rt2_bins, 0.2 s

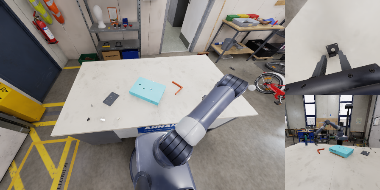R 398 -481 17, 0 1 -100, 42 91 0, 34. Base. Head -6 54. Camera 14 144 801, 58 -6 -81, -10 -99 0

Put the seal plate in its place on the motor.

0 128 128 128 128 126 128 191 128 128 128 128 128
